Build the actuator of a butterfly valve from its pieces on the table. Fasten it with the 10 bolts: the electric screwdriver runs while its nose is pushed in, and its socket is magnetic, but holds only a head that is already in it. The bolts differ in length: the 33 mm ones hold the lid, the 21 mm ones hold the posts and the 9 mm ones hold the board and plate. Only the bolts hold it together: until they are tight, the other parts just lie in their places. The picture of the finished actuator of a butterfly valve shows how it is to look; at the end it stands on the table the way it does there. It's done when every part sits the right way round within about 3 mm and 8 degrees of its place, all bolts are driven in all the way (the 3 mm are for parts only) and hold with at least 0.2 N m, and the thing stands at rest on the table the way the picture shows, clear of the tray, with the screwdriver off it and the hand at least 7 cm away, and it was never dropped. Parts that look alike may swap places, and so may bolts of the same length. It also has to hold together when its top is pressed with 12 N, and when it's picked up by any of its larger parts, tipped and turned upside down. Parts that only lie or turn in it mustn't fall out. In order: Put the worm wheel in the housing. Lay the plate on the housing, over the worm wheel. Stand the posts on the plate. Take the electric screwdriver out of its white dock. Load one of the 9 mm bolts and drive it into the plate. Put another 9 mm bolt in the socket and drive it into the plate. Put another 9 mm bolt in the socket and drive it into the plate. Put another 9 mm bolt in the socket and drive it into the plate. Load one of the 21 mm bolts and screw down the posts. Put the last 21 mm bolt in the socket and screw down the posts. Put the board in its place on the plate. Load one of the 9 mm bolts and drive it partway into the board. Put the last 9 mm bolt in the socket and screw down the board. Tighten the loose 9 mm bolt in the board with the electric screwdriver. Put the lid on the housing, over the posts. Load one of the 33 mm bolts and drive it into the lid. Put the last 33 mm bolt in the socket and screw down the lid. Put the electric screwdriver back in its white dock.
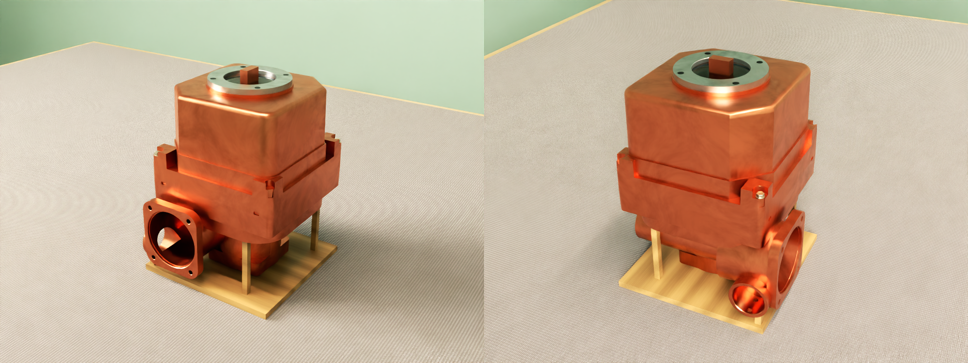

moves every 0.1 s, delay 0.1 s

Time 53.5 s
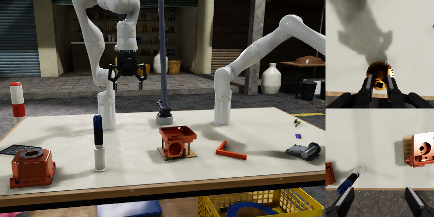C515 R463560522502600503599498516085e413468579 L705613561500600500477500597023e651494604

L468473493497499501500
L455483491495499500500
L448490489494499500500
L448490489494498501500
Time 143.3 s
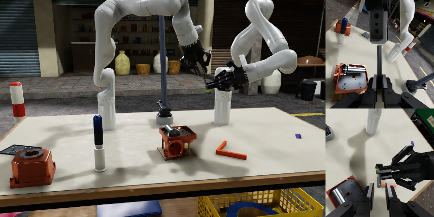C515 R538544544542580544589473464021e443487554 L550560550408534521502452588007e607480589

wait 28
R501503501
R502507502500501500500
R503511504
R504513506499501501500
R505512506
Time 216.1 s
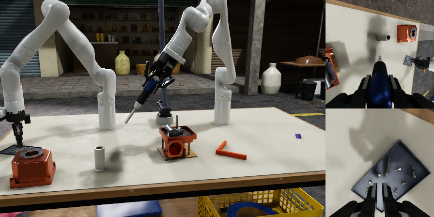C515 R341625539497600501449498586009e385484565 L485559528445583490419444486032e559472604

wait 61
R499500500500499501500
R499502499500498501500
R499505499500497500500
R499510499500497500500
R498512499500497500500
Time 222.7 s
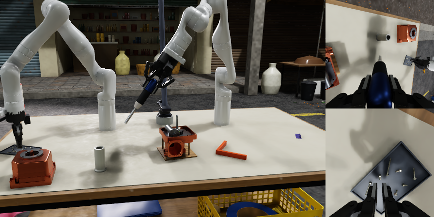C515 R341626539497600501447498584009e384485564 L485559528445583490419444486032e559472604

R499511499
R498508500
R499504500499500500500
hold
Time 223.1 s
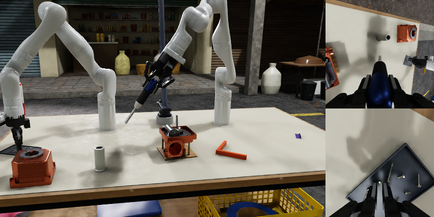C515 R340630538497600501445498583009e382487563 L485559528445583490419444486032e559472604

hold
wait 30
R500500500
R501498501
R502497501
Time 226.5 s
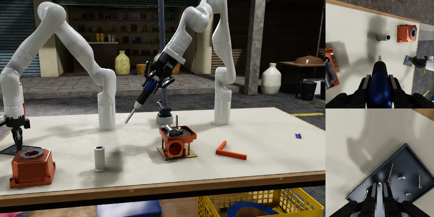C515 R340630538497600500445498583009e382487563 L485559528445583490419444486032e559472604

R501498500
R501501499
R500503500
hold
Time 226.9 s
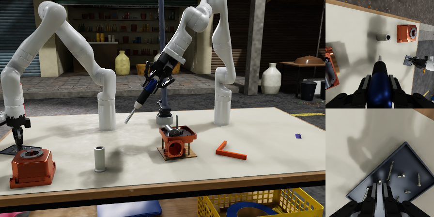C515 R341630538497600500445498583009e382486564 L485559528445583490419444486032e559472604

R500501500
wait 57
R500501500500500500495
R500501500500500500495
R500501500500500500495
R500501499500500500494
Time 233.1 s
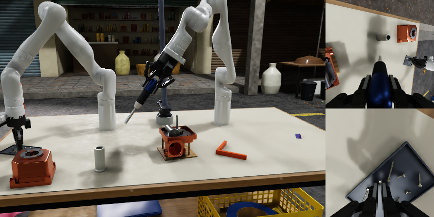C515 R341630538497600500445498583002e382487563 L485559528445583490419444486032e559472604

hold
hold
R500498500 L502498502
R500492500 L505497506499502501500
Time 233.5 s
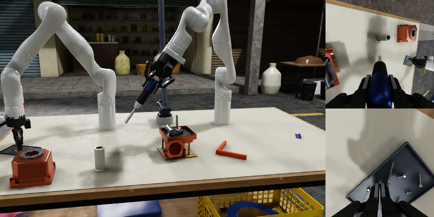C515 R341630538497600500445498583002e382487563 L485559528445583490419444486032e559472604

R504485500500497499500 L510494512497504501500
R512481501500492498500 L516491521494506502500
R522482502500487495500 L521488529492509502500
R531485502500482493500 L526486535491511502500
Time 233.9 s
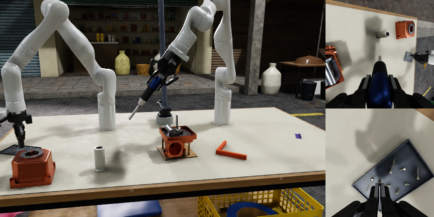C515 R346623539500600500436500577002e385482568 L492556536442581489419441498032e567466613

R537488501500478492500 L527486535491511502500
R541490501499475491500 L525487533491510502500
R542489501498474490500 L520491527493509502500
R542489502498474489500 L513493518495506501500
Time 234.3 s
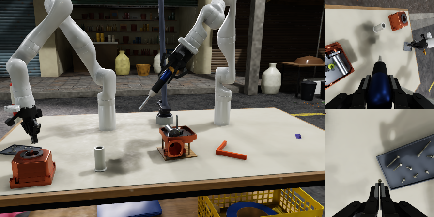C515 R363618539512599501414510550002e386478573 L502551550438577487422440518032e577460627

R543489501497475489500e501494509 L507497510498503500500
R544489501496475489500
R544488501494475489500 L501499501
R542486500493476489500
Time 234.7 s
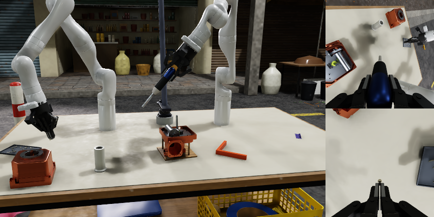C515 R383613540527596502404526513002e387475578 L504550553437577487422440521032e579460630

R542486500493476489500 L500499499500500501500
R543487501493476489500
R542487501492477488500
R542488502490477488500
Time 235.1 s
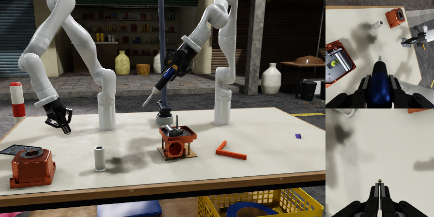C515 R399608540539592503410539481002e386474581 L504550552437577487423440521032e579460630

R543488503489477488500
R543488502489478488500
R542488501489478488500
R542489502488478488500
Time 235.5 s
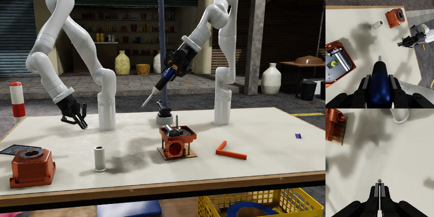C515 R419601542554584505433546442002e384474583 L504550552437577487423440521032e579460630

R543488502486479488500
R544487501486480487500
R544487501486481487500
R543488501485481487500
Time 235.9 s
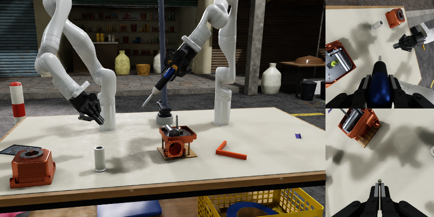C515 R438596543566575507463541417002e380475583 L504550552437577487423440521032e579460630

R542488501483482487500
R543488502483483487500
R542488501483484487500
R540488501483484488500
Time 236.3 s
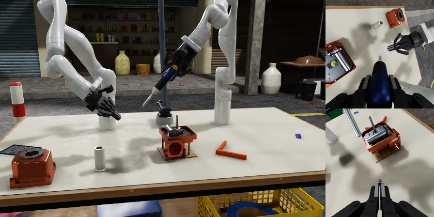C515 R456590544576564509493522403002e375479581 L504550552437577487423440521032e579460630

R536490501484486489500
R529491502487489491500
R521493502491493493500
R513495501494496495500
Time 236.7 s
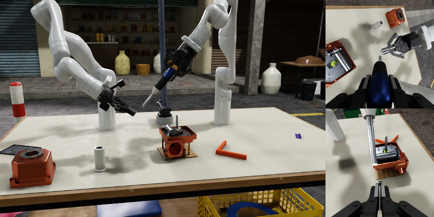C515 R468586546582556511512502401002e370485577 L504550552437577487423440521032e579460630

R507498500496498497500
hold
hold
R500500499
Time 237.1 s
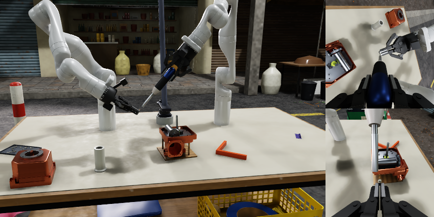C515 R470586546584554511514498401002e369486576 L504550552437577487423440521032e579460630

hold
R500500500500499500500
hold
hold
hold
